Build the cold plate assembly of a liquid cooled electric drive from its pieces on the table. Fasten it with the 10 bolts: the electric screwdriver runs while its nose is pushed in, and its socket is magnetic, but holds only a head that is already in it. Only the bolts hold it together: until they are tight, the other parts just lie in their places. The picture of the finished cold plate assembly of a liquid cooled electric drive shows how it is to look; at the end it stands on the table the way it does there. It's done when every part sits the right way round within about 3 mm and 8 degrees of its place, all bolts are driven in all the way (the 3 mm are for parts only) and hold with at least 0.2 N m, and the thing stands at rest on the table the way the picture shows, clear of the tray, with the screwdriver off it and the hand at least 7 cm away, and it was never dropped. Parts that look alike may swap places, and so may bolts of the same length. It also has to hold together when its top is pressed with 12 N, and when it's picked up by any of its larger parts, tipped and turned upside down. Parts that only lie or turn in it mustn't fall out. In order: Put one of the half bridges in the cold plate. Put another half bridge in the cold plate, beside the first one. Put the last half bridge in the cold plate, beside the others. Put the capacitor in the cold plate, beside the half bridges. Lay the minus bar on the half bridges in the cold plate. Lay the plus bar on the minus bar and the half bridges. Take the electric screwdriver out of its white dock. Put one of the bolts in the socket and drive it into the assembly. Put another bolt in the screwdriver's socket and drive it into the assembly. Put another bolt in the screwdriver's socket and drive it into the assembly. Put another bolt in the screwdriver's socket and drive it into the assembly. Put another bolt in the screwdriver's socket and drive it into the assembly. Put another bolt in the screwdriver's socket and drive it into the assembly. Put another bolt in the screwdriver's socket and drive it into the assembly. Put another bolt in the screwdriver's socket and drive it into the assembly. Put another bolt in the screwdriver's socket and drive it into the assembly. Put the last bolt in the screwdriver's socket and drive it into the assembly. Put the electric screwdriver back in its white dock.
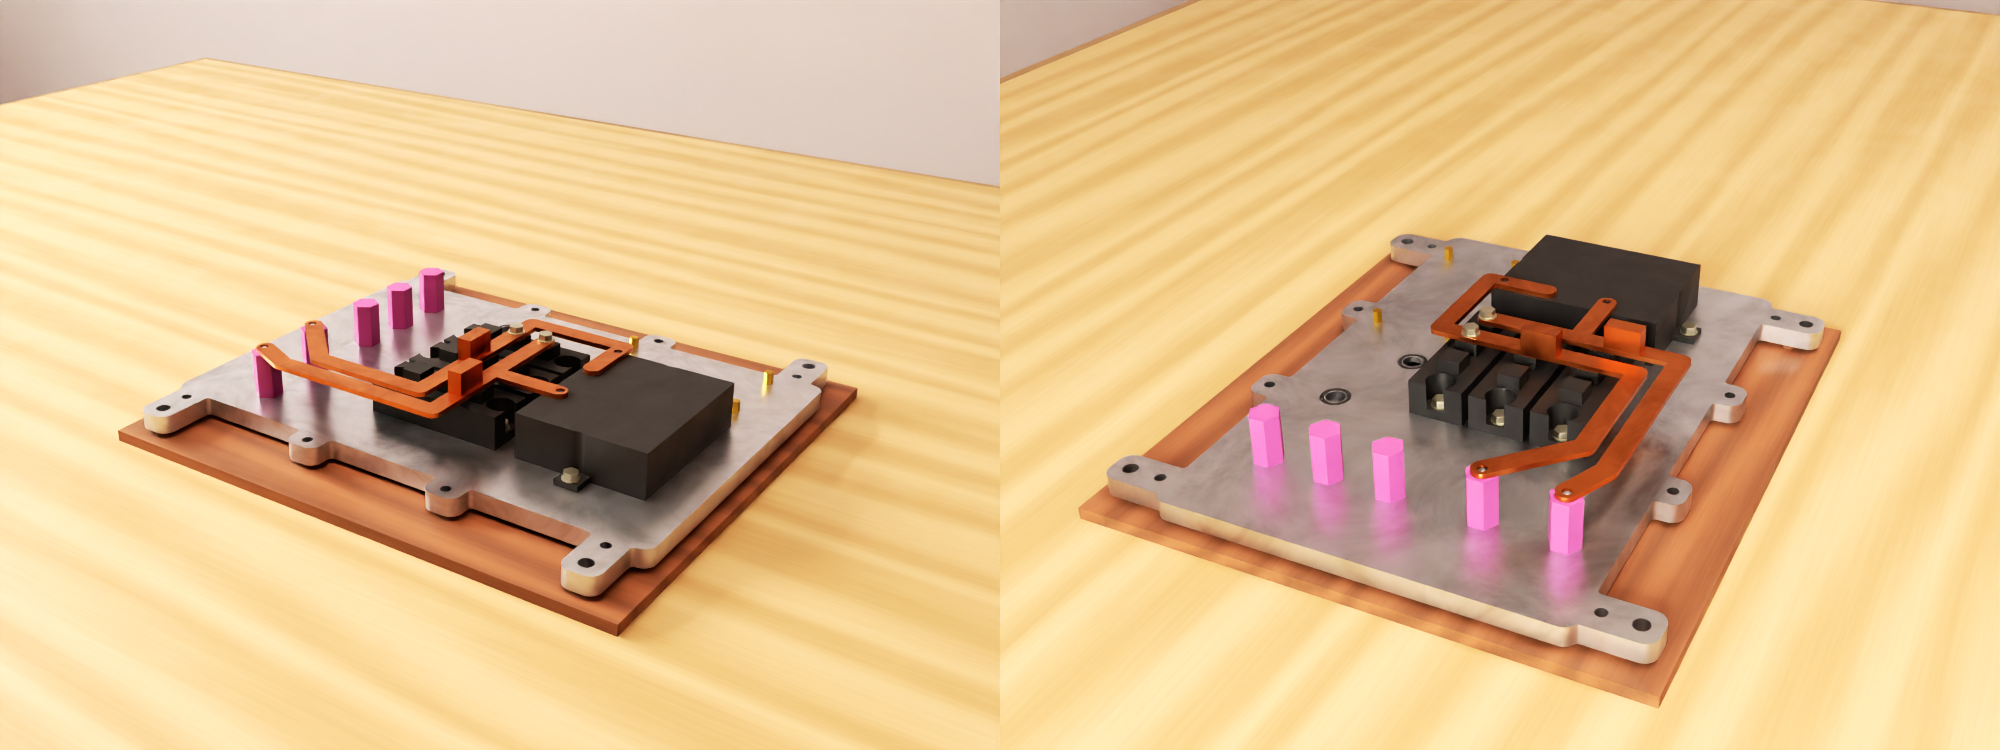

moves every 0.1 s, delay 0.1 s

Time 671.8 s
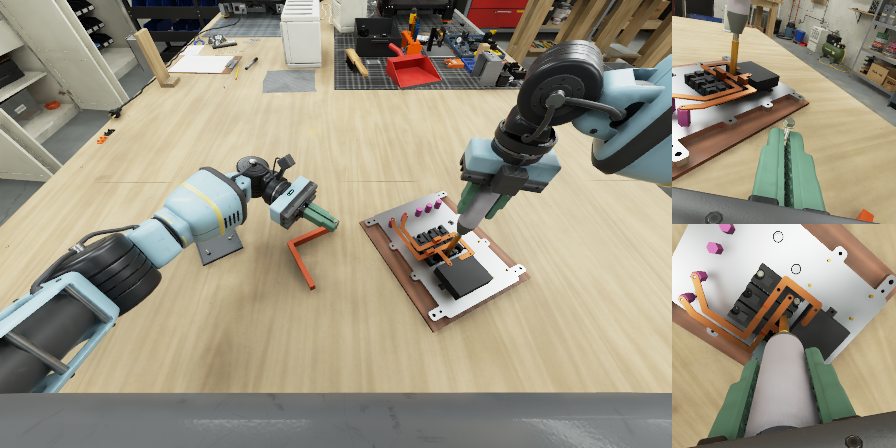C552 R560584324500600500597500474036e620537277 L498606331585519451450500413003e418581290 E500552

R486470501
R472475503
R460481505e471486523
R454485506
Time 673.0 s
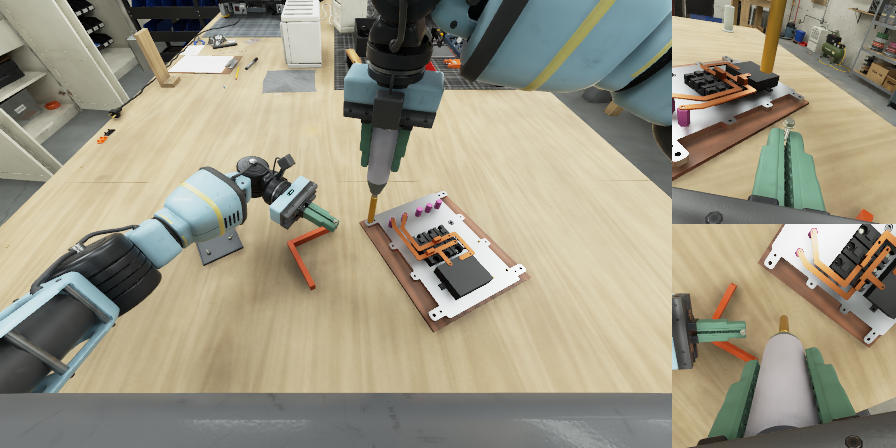C552 R508563330500600500596500474036e576524299 L498606331585519451450500414003e418581290 E500552

R469500502e472495503
R480504502 Le499499501
R491505502
R498506501
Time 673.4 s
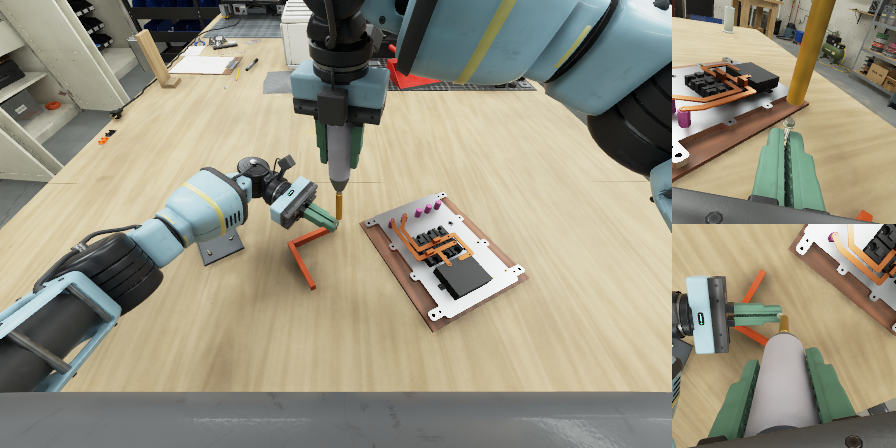C552 R498564331500600500596500474036e567524300 L498606331585519451450499414003e418581291 E500552

L500497501
R500500499
hold
hold
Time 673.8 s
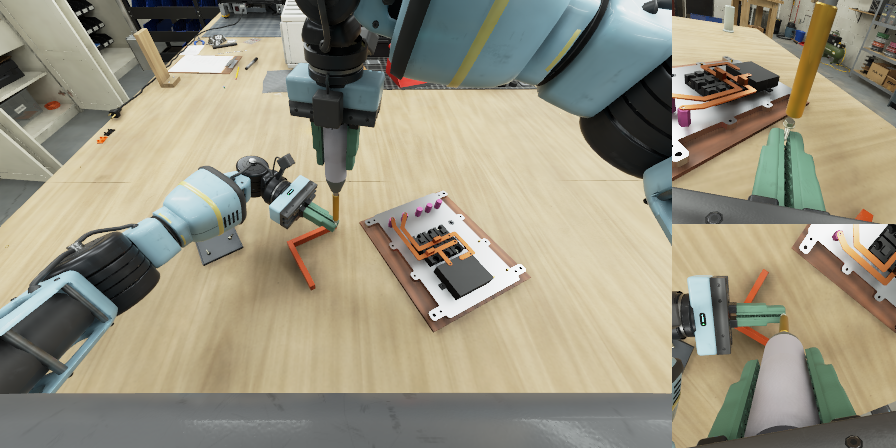C552 R498565331500600500596500474036e567524300 L498606331585519451450500413003e418580291 E500552

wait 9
L500498500
L500497499
L500496499
L499496499
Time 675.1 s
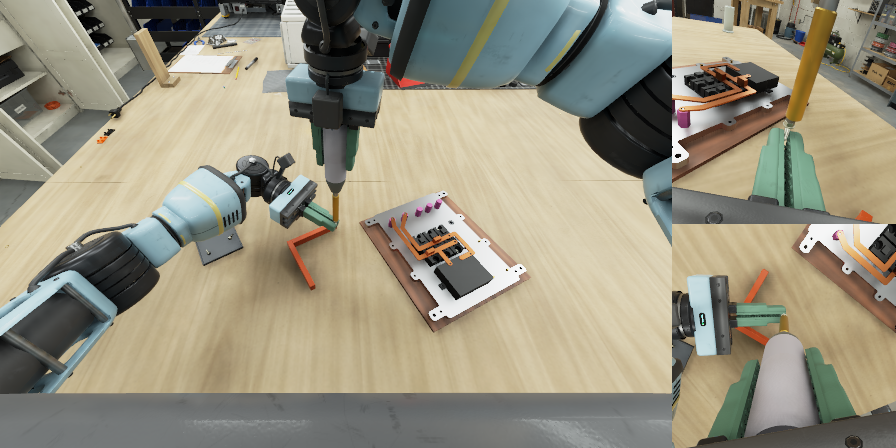C552 R498565331500600500596500474036e567524300 L498605331585519451450500413003e417580291 E500552

L499496500500502500500
L500496500500506500500
L501498500500508500500
L500500500500509500500
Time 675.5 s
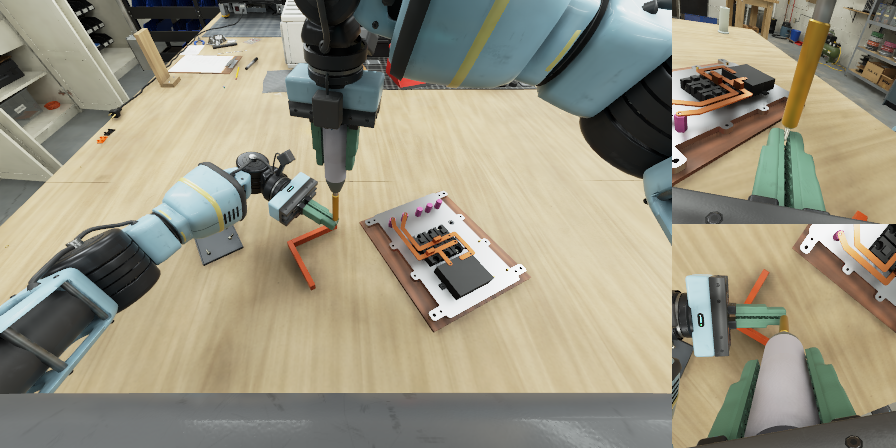C552 R498565331500600501596500474036e567524300 L498604331581519445444500417003e422578293 E500552

L500500500500506500500
L500500500500503500500
hold
hold
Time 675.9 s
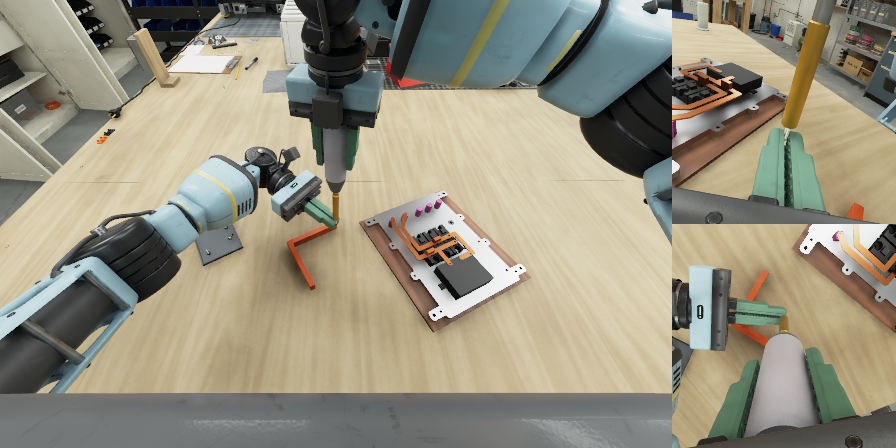C552 R498565331500600501596500473036e567524300 L498604331578519440439500421003e427576294 E500552

hold
R500499500499500500500
hold
hold
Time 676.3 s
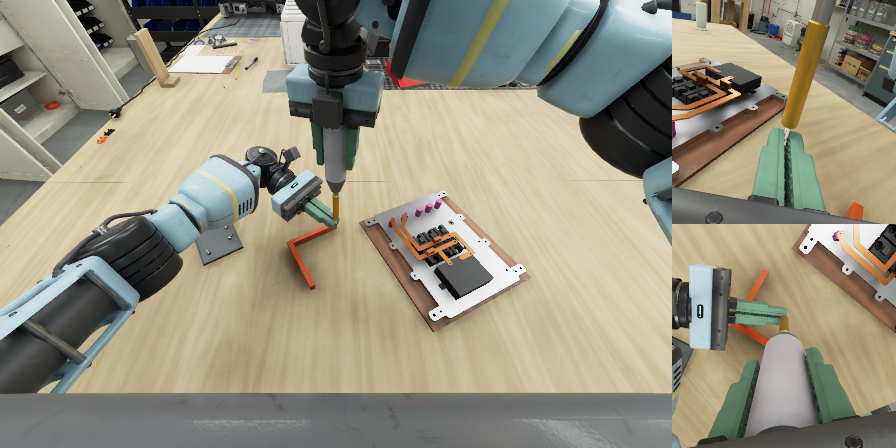C552 R498565331500600500596500473036e567524300 L498604331578519440439500421003e427576294 E500552

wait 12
L500500500500500500514
L500500500500500500509
hold
hold
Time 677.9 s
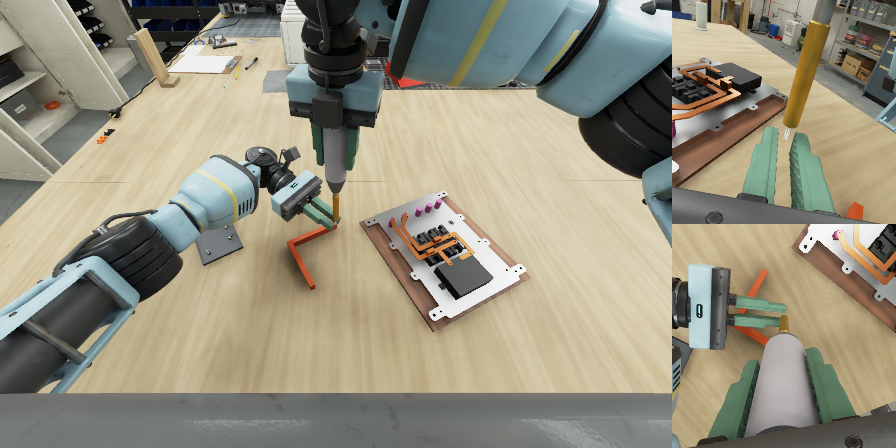C552 R498565331500600500596500473036e567524300 L498604331578519440439500421012e427576294 E500552

L499500500
L494501504
R502499500 L486502509501500502500
R509499501 L475503511504500508500
R518500503 L465505510508500514500
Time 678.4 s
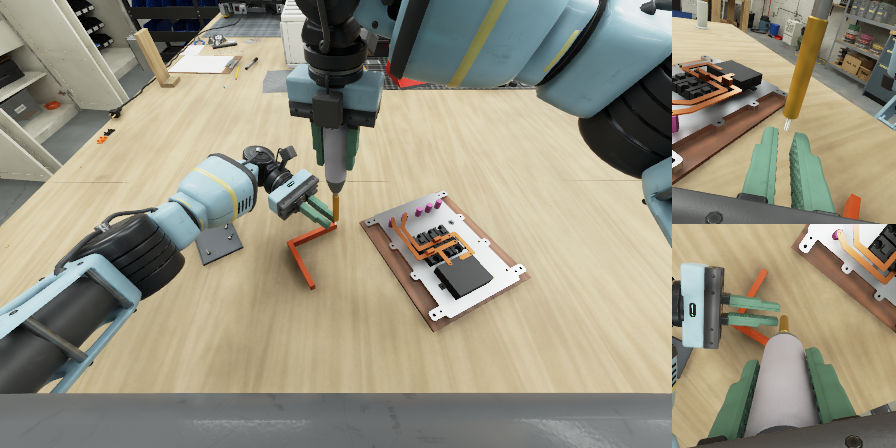C552 R499565331500600500596500474036e568524300 L492605334577524441439499421012e427573295 E500552

R530501504 L456507510512500520500
R539503505e535501494 L453508509513500524500
R547503506 L452507509514500525500e461476498
R550503507e540503489 L451507509515500525503
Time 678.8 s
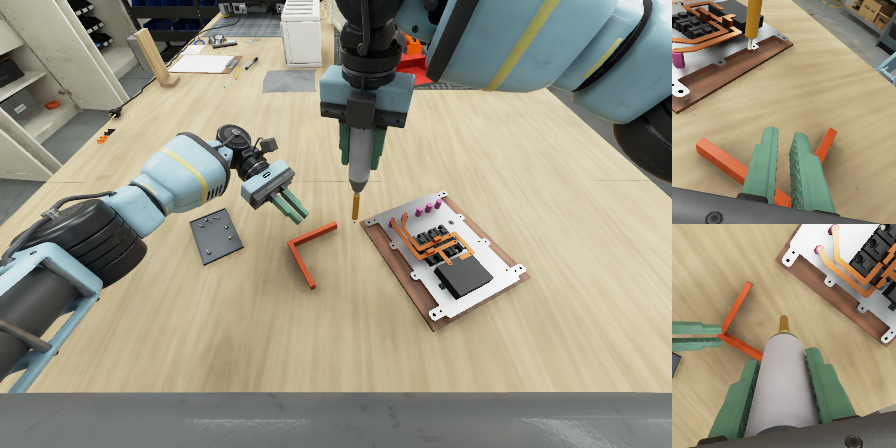C552 R512567334500600500596500473036e582527298 L475609339566554447440495420012e412566296 E500552

R552507507 L449510507514499526500e464481494
R551500507501500500500e538500485 L450501511516499525496
R551508505 L450511506515498525500e469485491
R548501508e532501484 L451501511517498524500
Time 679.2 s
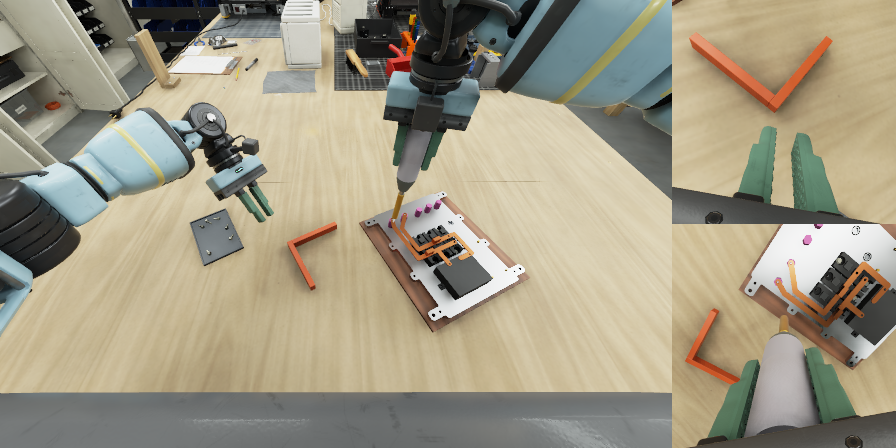C552 R535570336500600500596500473036e598529292 L453612342540584464444491418011e397556292 E500552

R543511505 L449509507515498525500
R534508505 L449502510516498524500
R521517503 L449506509517498523500
R509522502 L451507509517498523503
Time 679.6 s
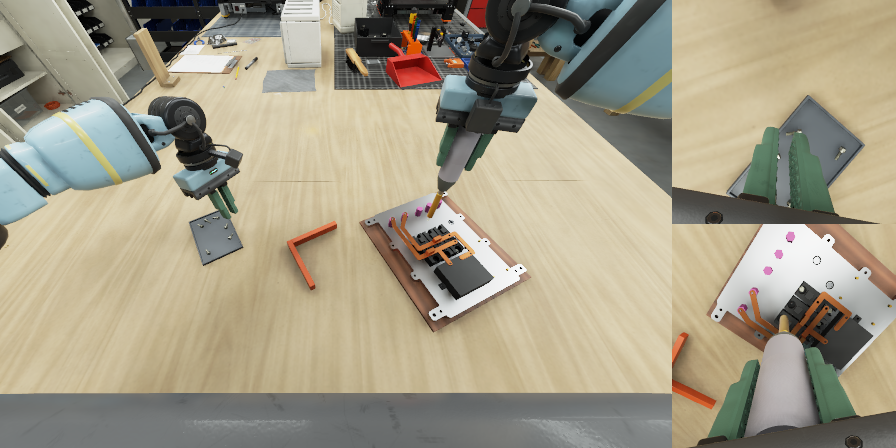C552 R552573338500600500596500473036e608531287 L431613346507599487450492414011e386549287 E500552

R501523501 L454508508516498522500
R499520500 L459510507515498520496
R500514499 L469516505512499515500
R500508499 L479520503508499510500
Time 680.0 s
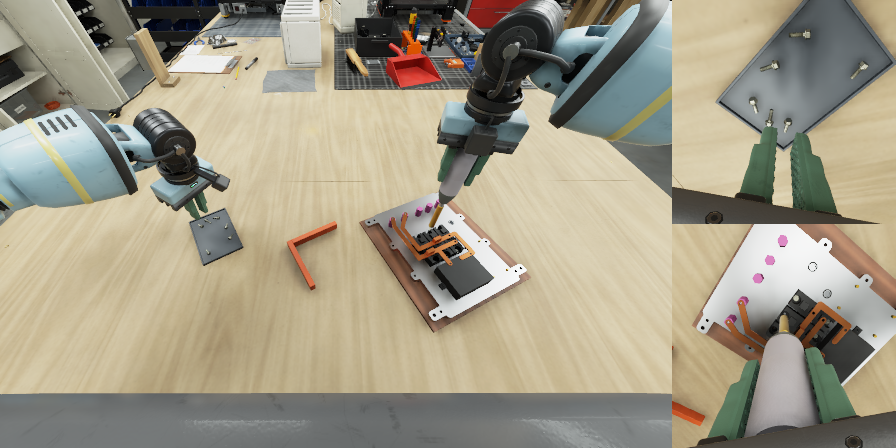C552 R553583339500600500596500473036e609536287 L411618349475596512454499411009e381548282 E500552

R500505499 L489520502504499506500
R500504499 L496517501
L500510500
hold
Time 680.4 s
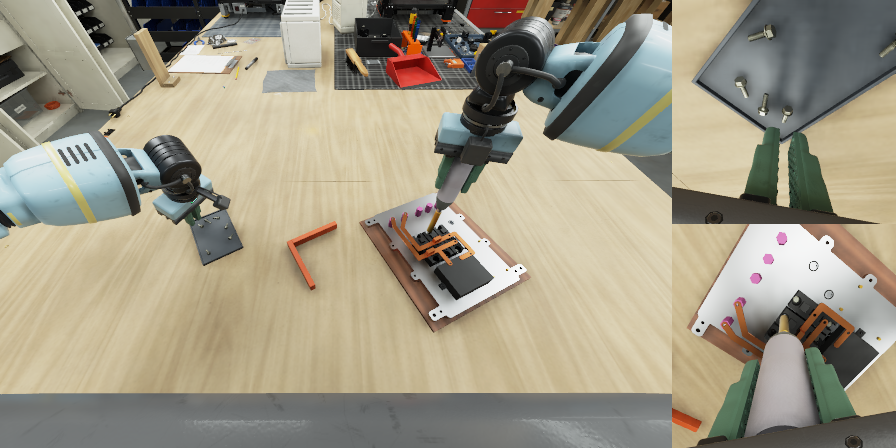C552 R553585338500600500596500473036e609537286 L408625350469594515455500411009e381551282 E500552

hold
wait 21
R500500500 L500501500
R500501500 L500503500
R500503500 L501505501
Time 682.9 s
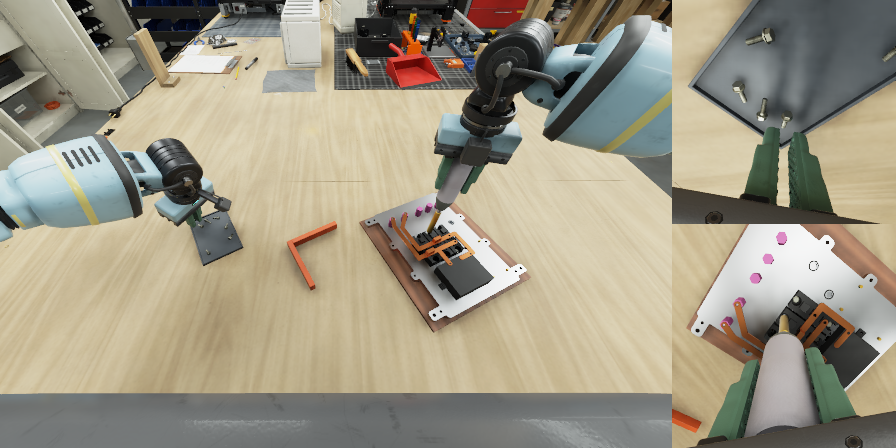C552 R553585338500600500596500473036e609537286 L408625350470594515455500411009e381552282 E500552

R500502500 L501506501
R500501500 L500506500
L499505499e501499501
L500504499
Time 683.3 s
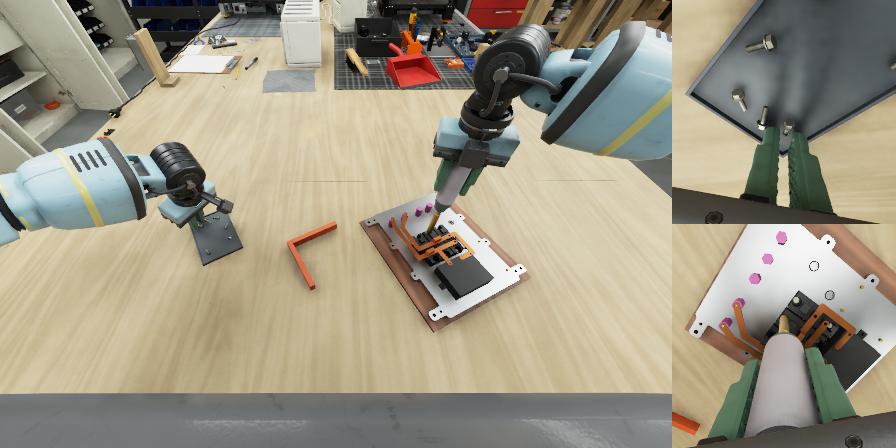C552 R553587338500600500596500473036e609537286 L409628350469594515455500411009e382552283 E500552

hold
L500501500
L500501500500500500490
hold
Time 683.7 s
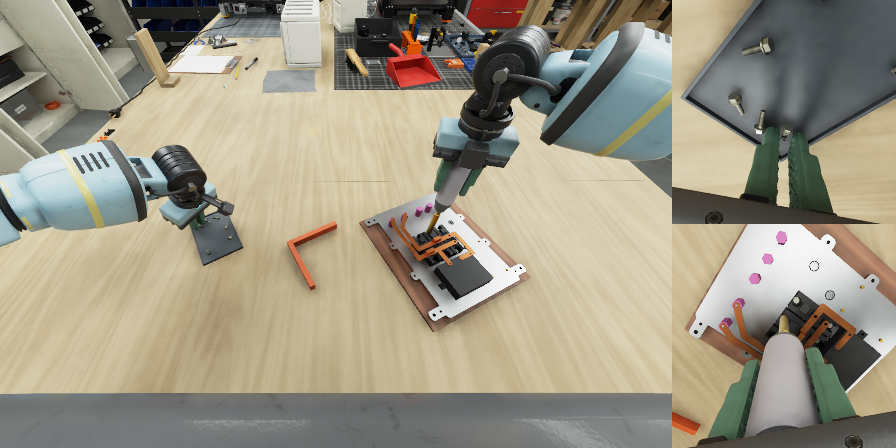C552 R553587339500600500596500473036e609537286 L409628350469594515455500411009e382552283 E500552

hold
hold
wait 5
L499497499
L499492499
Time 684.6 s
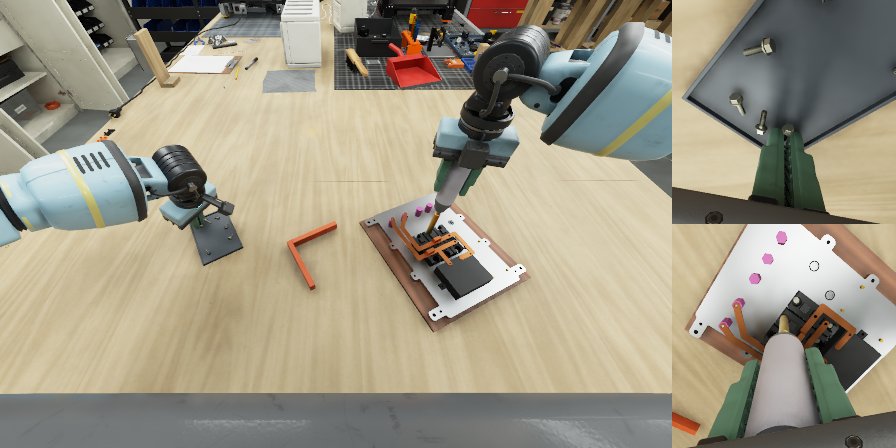C552 R553587339500600500596500473036e609537286 L409628350469594515455500411003e382552283 E500552

L500488500
L500488500
L500492500
hold
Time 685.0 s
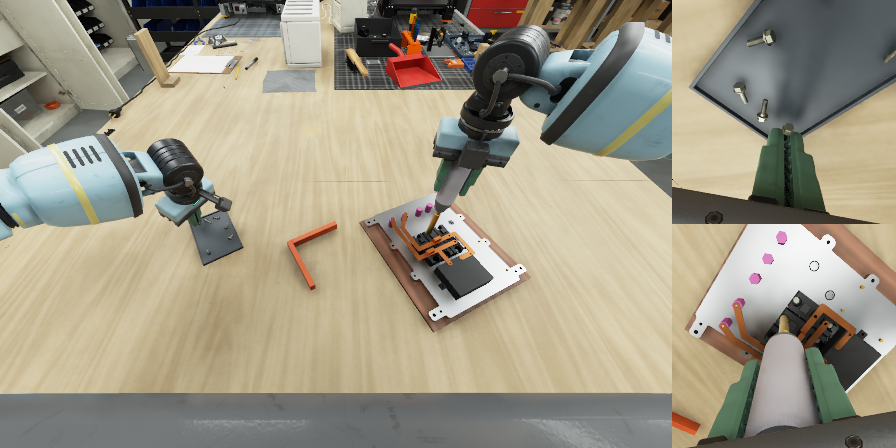C552 R553587339500600500596500473036e609537286 L409624350469594515455500411003e381550282 E500552

L500500500
hold
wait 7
R500500500 L501494500
R500502500 L502487500500500499500
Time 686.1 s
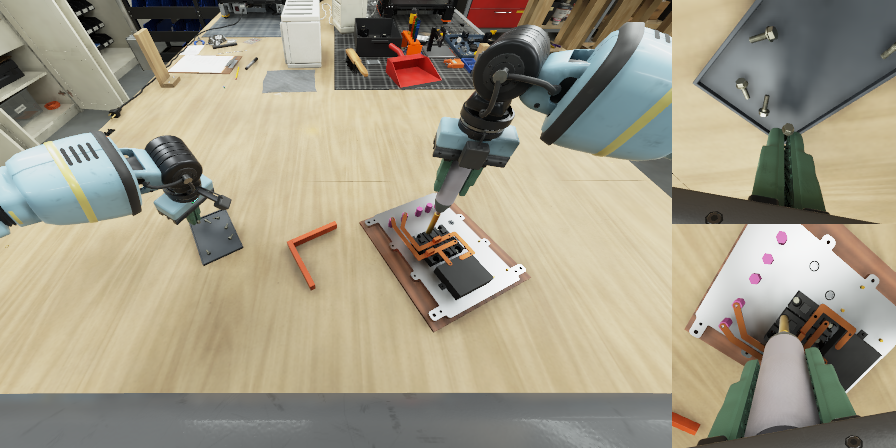C552 R553587339500600500596500473036e609537286 L409623350469594515455500411003e381550282 E500552

R500503500 L512484498497500494500
R500503500 L527485495493501489500
R500503500 L540488494491501484500
R500503500 L546492493489501481500
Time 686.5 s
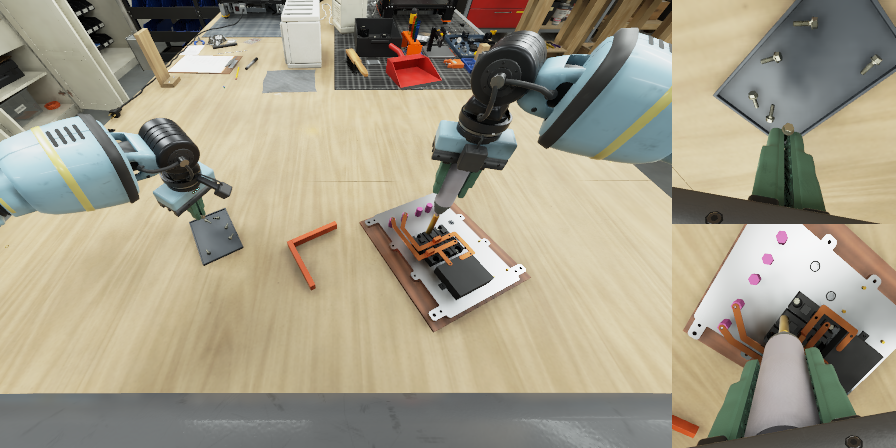C552 R553588339500600500596500473036e609538287 L419617349484598508454499411003e383548284 E500552

R500505500 L548494491488501480500
R500506500 L549494491489501480500
R500506500 L550495490489501480500
L551496490489501479500e515509508
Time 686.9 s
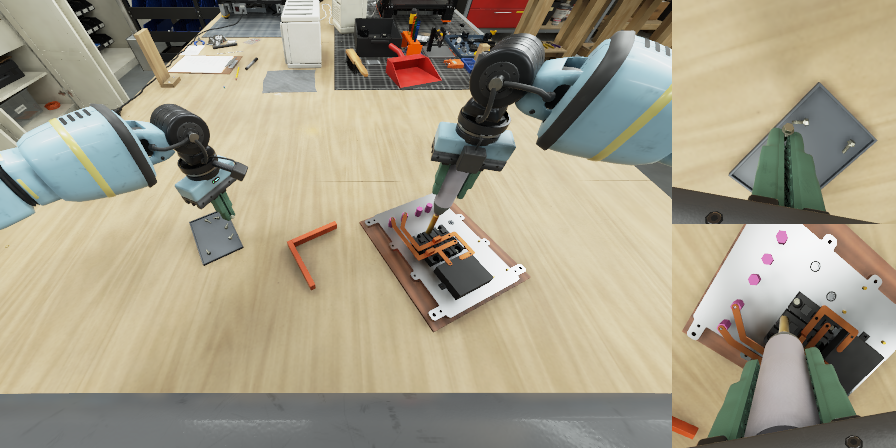C552 R553589339500600500596500473036e609539287 L443614344517598488452498412003e388552288 E500552

L551497491489500479500
L550496491489500480500
L549497489489501480500
L549495489490501479500
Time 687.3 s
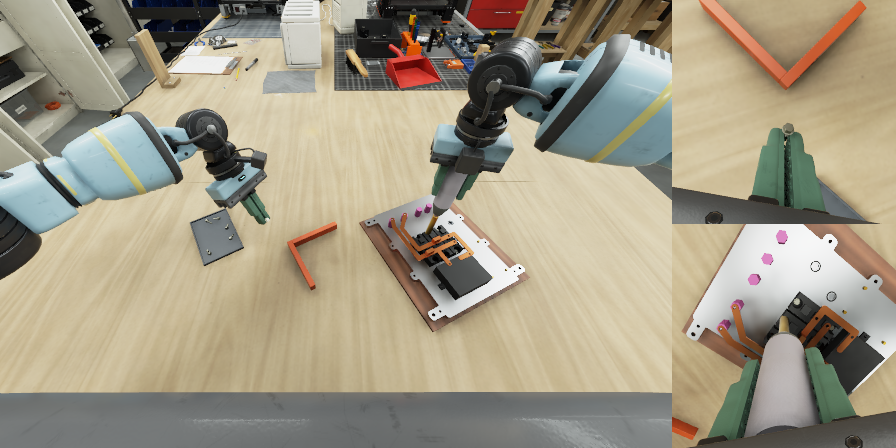C552 R553590339500600500596500473036e609539287 L465613340545585473451498413003e396558291 E500552

R501505500 L549495490489500479500
L549494491489500480500
L549494491490500480500
L546494491491500482500
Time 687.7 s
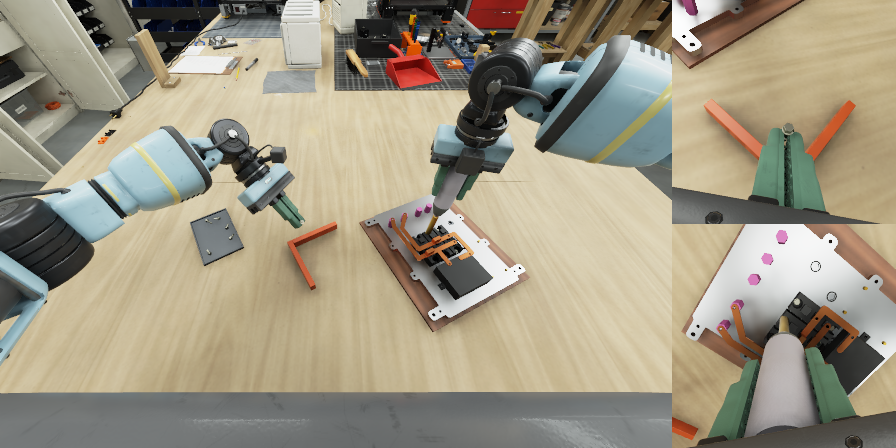C552 R553590339500600500596500473036e609539287 L486610335567563461450499413003e405567293 E500552

L539493492493500486500
R500505500 L530492493496500490500
L519494495498500495500
L510495497
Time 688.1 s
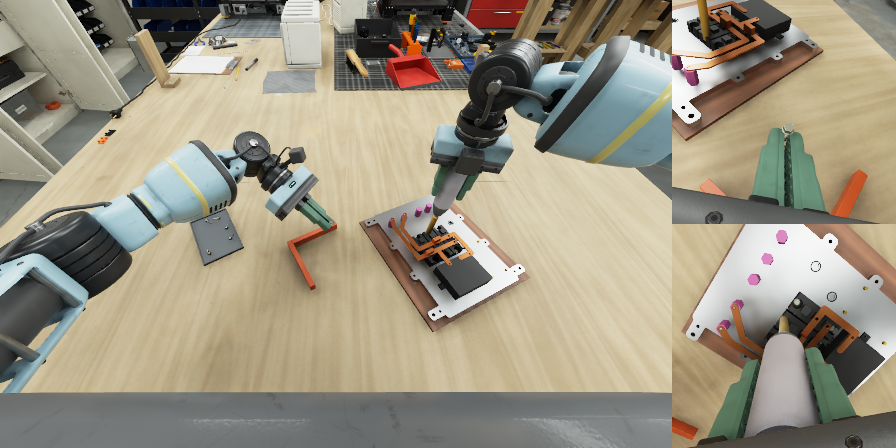C552 R553590339500600500596500473036e609539287 L497607332574552457450501414003e412572293 E500552

R500505500 L504496499
L501496500
L500497500
R501505500
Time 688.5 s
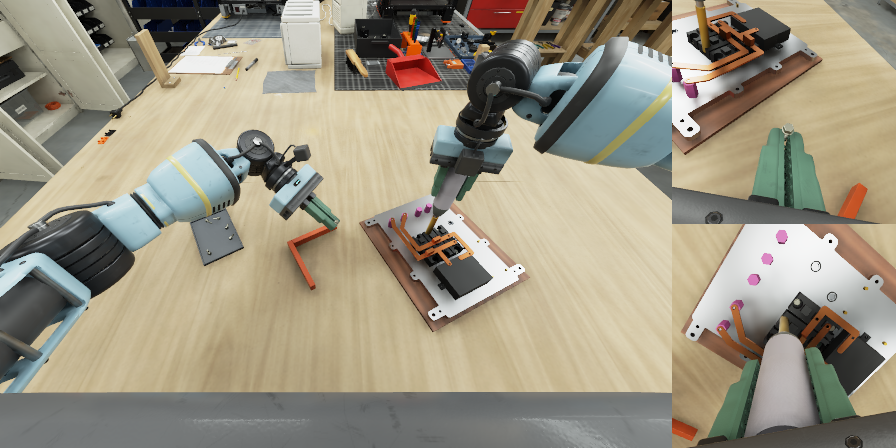C552 R553590339500600500596500473036e609539287 L498606332574552457450500414003e412572293 E500552

hold
R500505500
hold
hold
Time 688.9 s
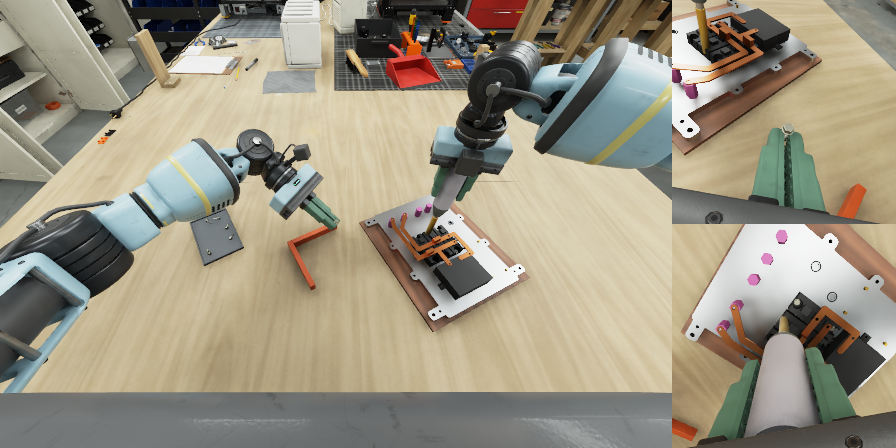C552 R553591339500600500596500473036e609539287 L498606332574552457450500414003e412572293 E500552

hold
hold
hold
hold
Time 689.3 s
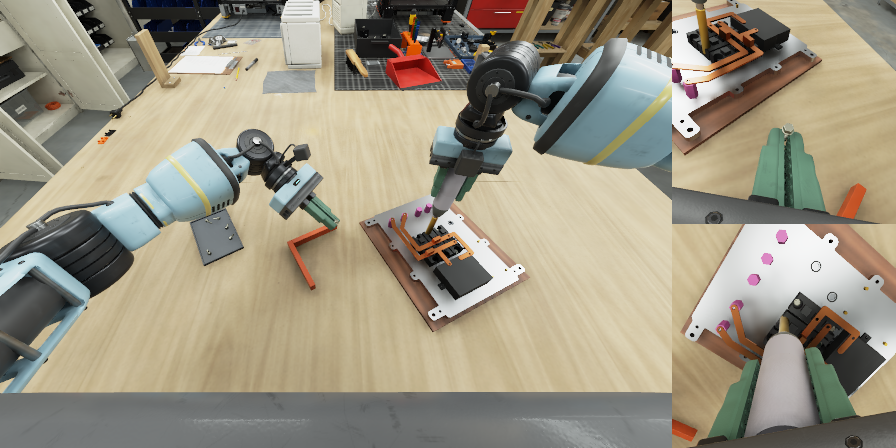C552 R553591339500600500596500473036e609539287 L498606332574552457450500414003e412572293 E500552

hold
hold
hold
hold
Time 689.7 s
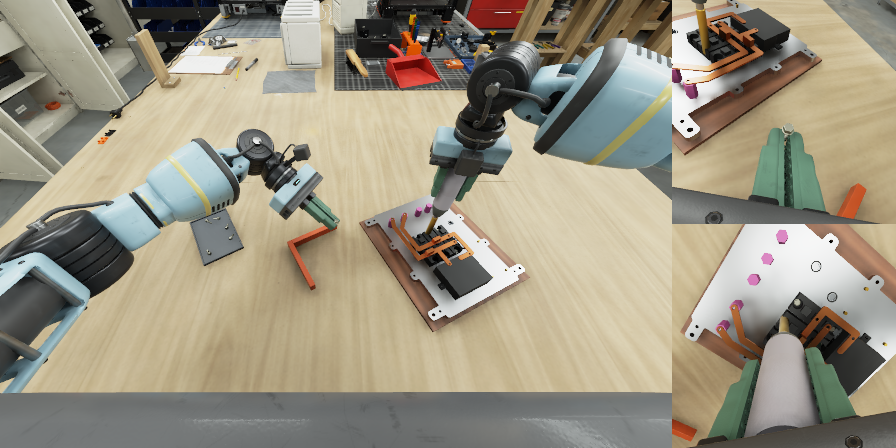C552 R553591339500600500596500473036e609539287 L498606332574552457450500414003e412572293 E500552

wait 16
R500503500
R500499500
R500493500
R500486500
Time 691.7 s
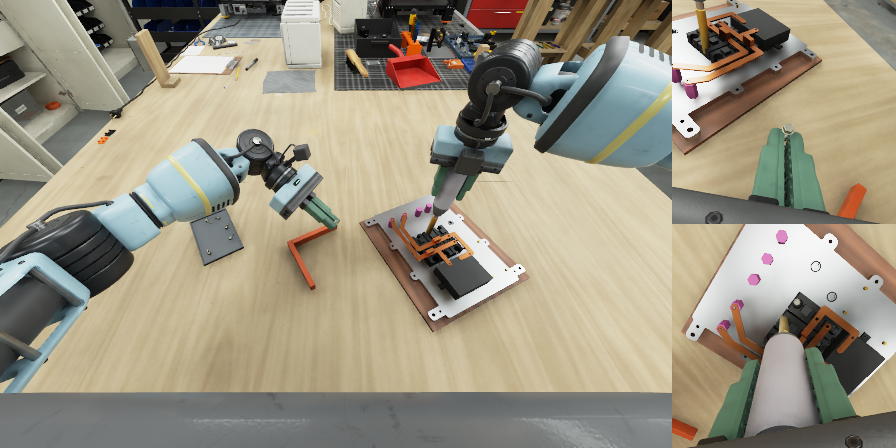C552 R553589339500600500596500473036e609539287 L498606332574552457450500414003e412572293 E500552

R499476500
R498470499
R495468498
R482470496500501500500
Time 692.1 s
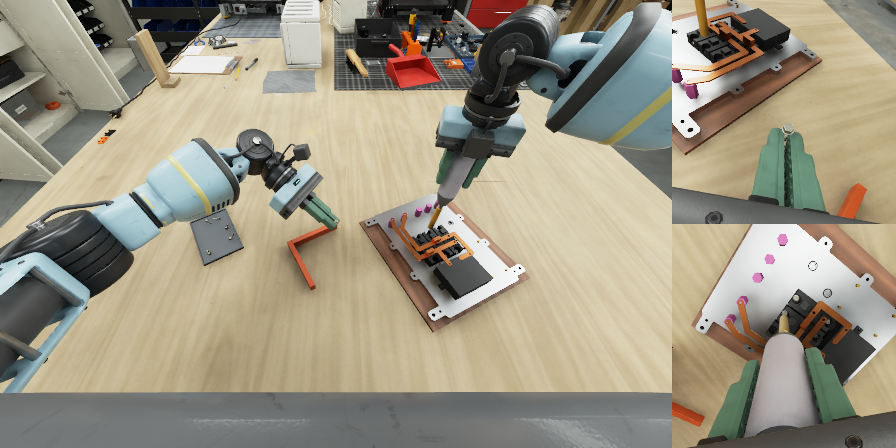C552 R551577338500600500596500473036e608534287 L498606332574552457450500414003e412572293 E500552

R467475495500502500500
R456481494500503500500e472486514
R451484494500503500500 Le498498502
R449486493500503500500e464488515
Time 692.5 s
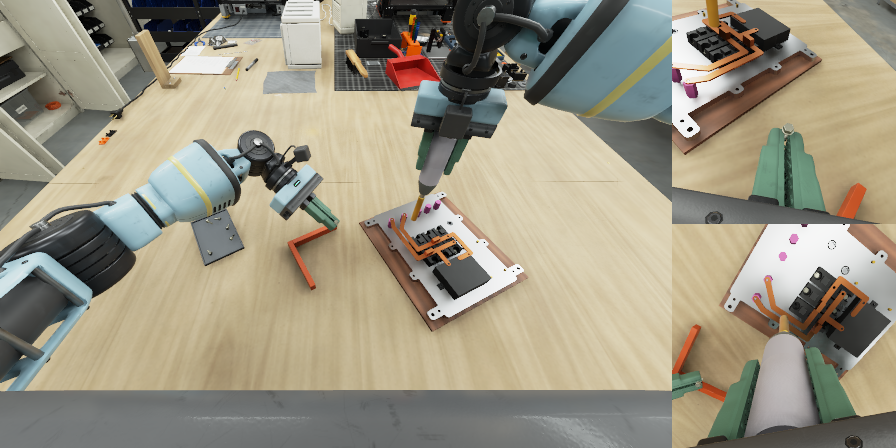C552 R535570337500600501595500469036e596530293 L498606333574552458450501414003e412571294 E500552

R449490491500503500500 Le497504501
R448482493502503501500e460484511
R450490492499503500500
R453487495500503500500
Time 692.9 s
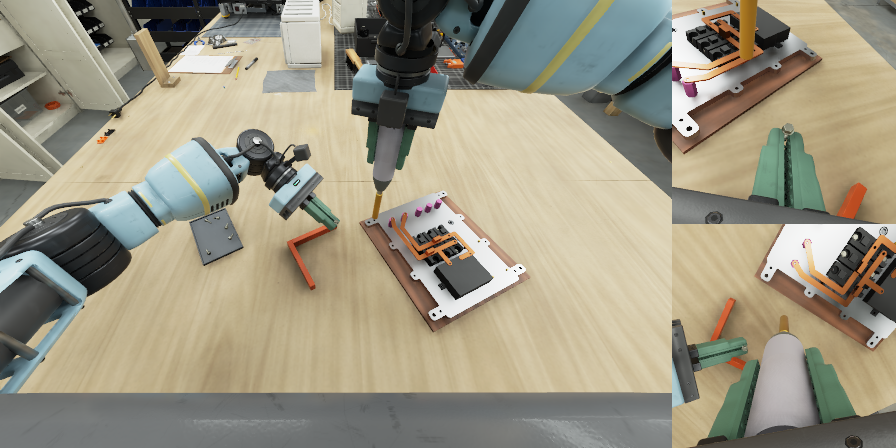C552 R510563333500600500593500465036e580524298 L498605332574552457450501414003e411571294 E500552

R459494494500502500500
R470499496
R481503497500501500500
R491505499
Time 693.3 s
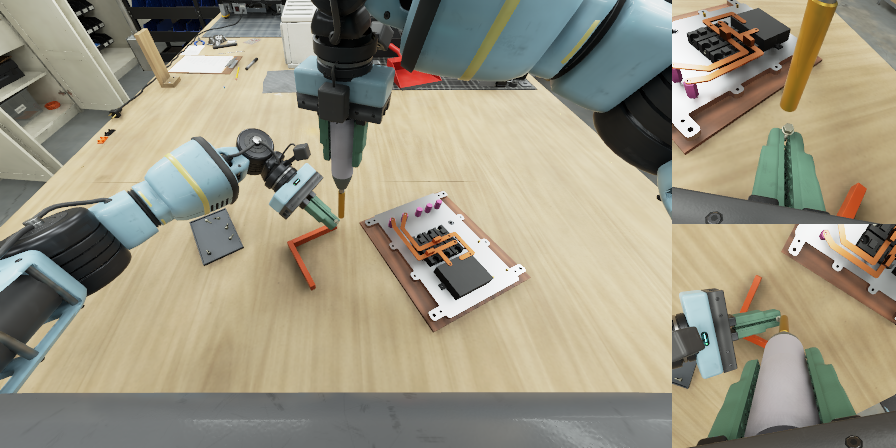C552 R498564331501600500593500463036e567523300 L498605332574552457450500414003e412571294 E500552

R497504500
hold
hold
hold
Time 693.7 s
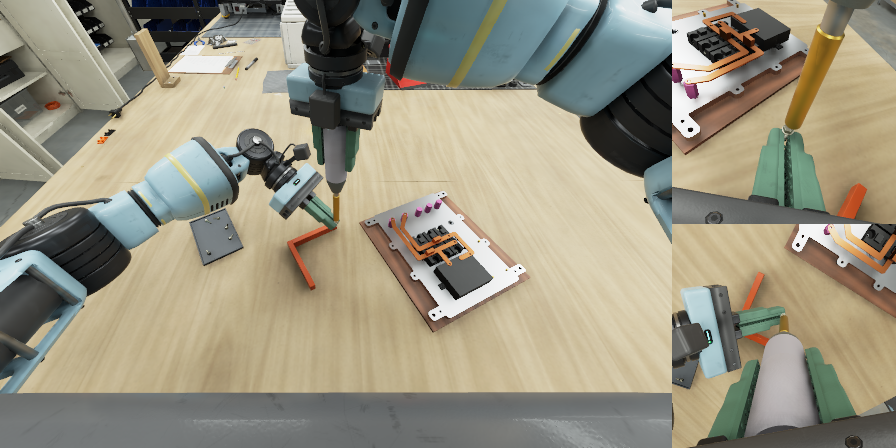C552 R498565331500600500593500463036e567524300 L498605332574552457450500414003e412571293 E500552

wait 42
L500499500
L500498500
L500497499
L500497499
L500496499
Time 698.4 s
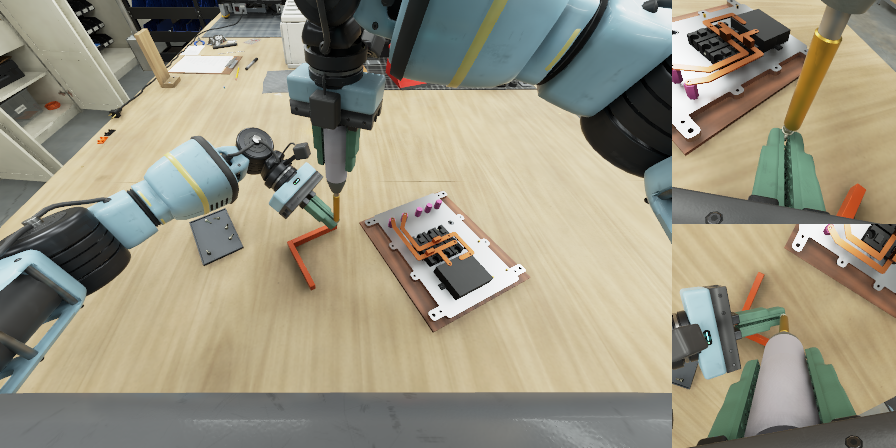C552 R498565331500600500593500463036e567524300 L498605332574552457450500414003e411570293 E500552

L500496500500503500500
L500496500500508500500
R501499500500500500500 L501497500500510500500
R501500500 L501498500500510500500
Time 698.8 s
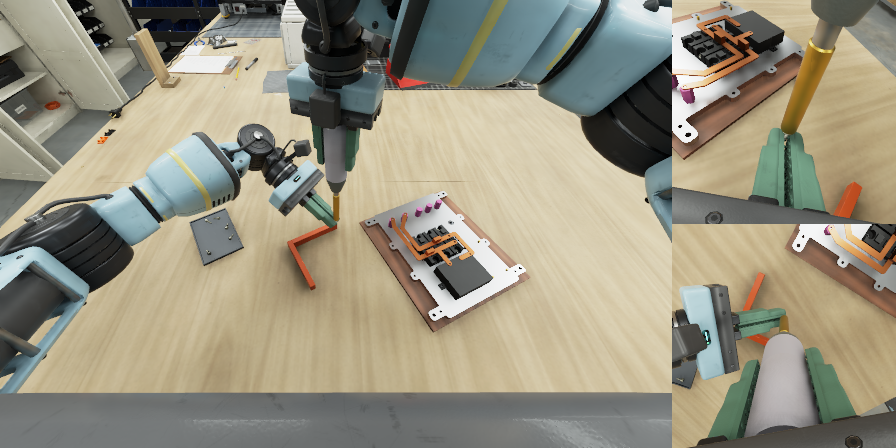C552 R498565331500600501593500463036e567523300 L498603332570552451442500419003e416569295 E500552

L500500500500507500500
hold
hold
hold
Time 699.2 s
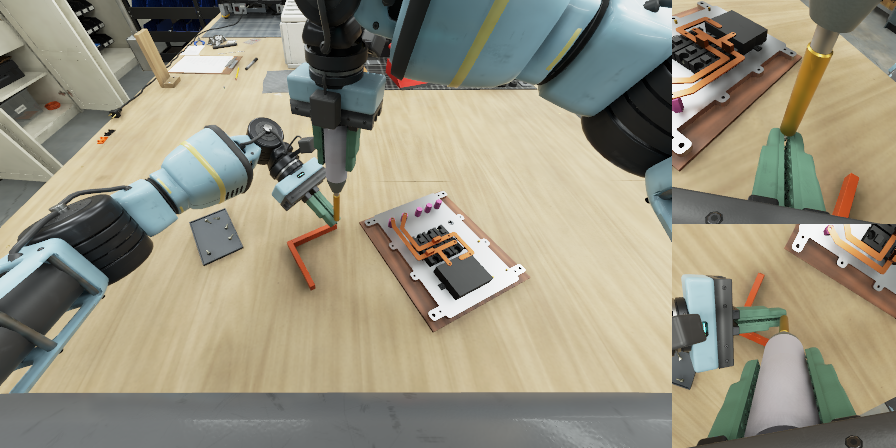C552 R498565331500600500593500463036e567524300 L498603332566552446437500422003e420568297 E500552

hold
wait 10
L500500500500500500514
L500500499500500500509
hold
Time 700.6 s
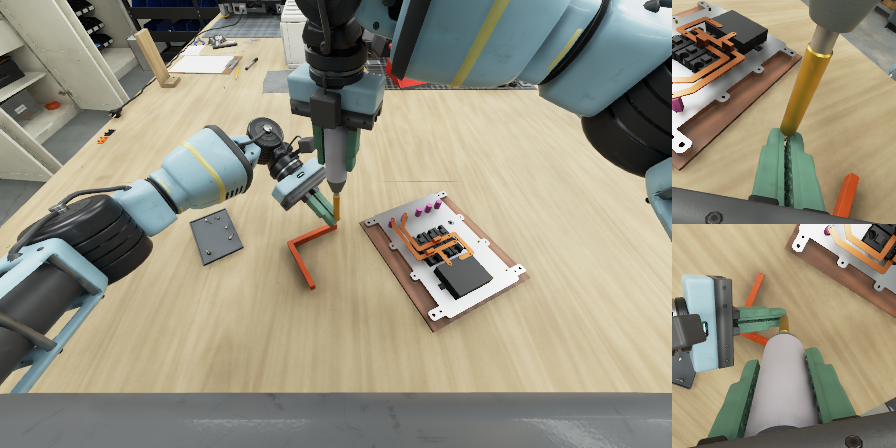C552 R498565331500600500593500463036e567524300 L498603332567552446437500422014e420568297 E500552

L496501503
L490503508
R505499499 L479504512500499506500
R513500498 L467506513499497515500
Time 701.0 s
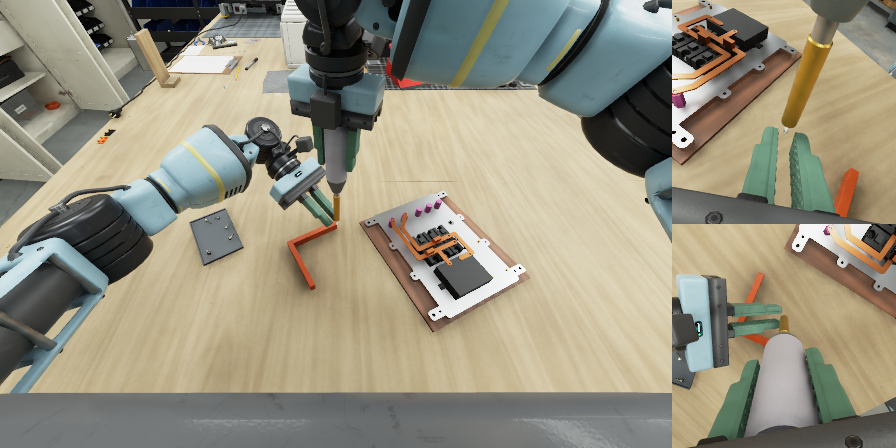C552 R499565331500600500593500463036e568524300 L493604335565554447438498422012e420567297 E500552

R525500496 L458507514499495523500
R536502493 L453509514500493528500
R544503491 L452508514501491530500
R548504490 L451508514502490530500
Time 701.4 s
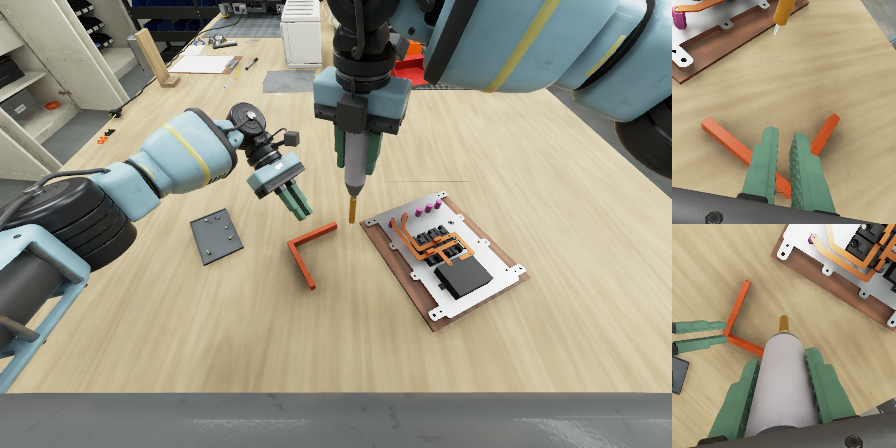C552 R513566329500600501593500463036e582525298 L474608341545575452451476416012e415558298 E500552

R549503490 L451507514504490529500
R550504491e546504481 L449508513506489529504
R550504491 L450508512507488528500
R550505490 L450508513508487527500
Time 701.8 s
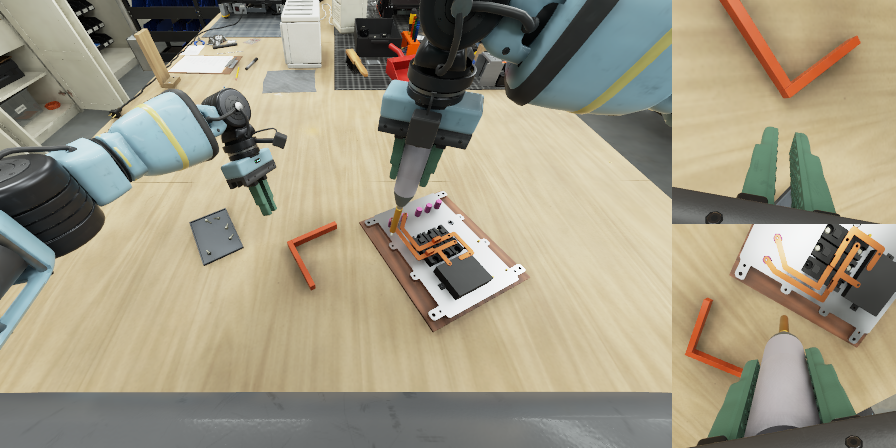C552 R535570325500600501593500463036e602529290 L452612347516592465479468408016e410552298 E500552

R546508490 L449510512510486526497
R539509493 L449506514512486525500
R526515495 L451508513513486524500
R513520497 L453509512514487522500
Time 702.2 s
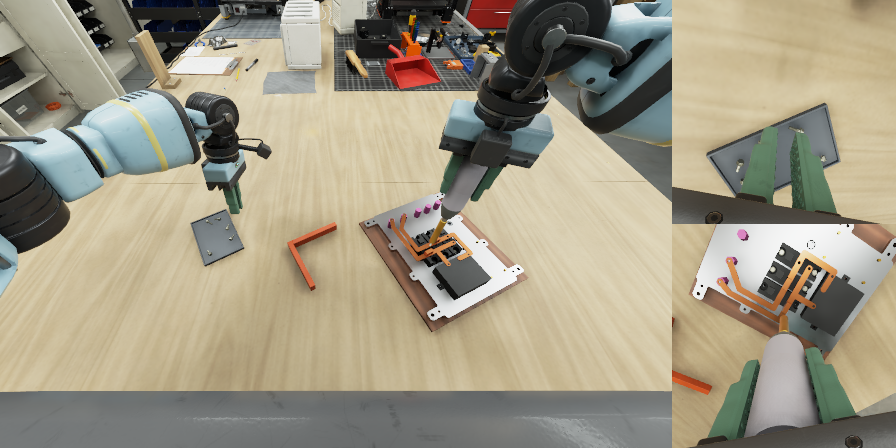C552 R551575322500600501593500463036e615533281 L430616353486597481510482402013e404548296 E500552

R505523499 L460513510512489518500
R501522500 L471519508509492513500
R500517500 L484522505506496508500
R501510499 L494520502
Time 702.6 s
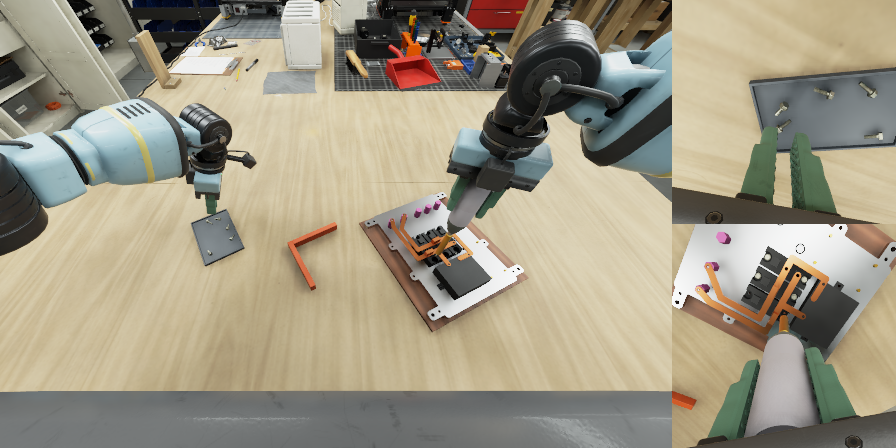C552 R553584321500600500593500463036e617538280 L417623356468594491524499403013e402550295 E500552

R500505499 L498513500
R500504499 L500505500500500500500
hold
R500500500
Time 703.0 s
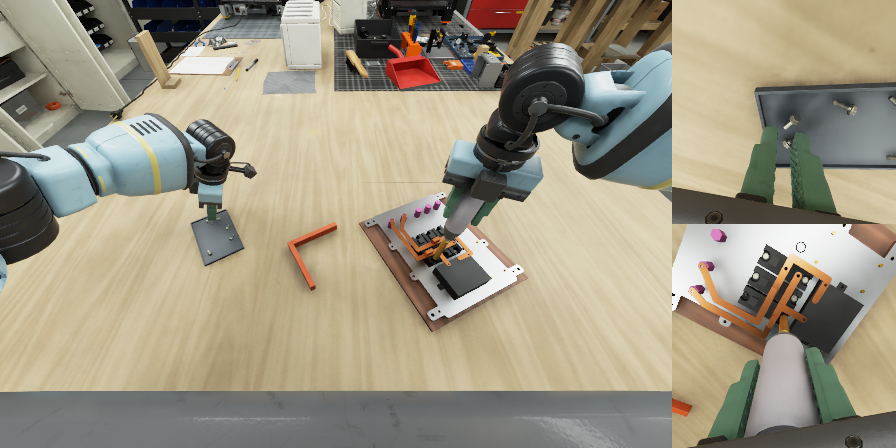C552 R553587321500600500593500463036e617539280 L417627357467594492524500403013e402552295 E500552

hold
hold
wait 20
R500500500 L499502499
R501502500 L498504498
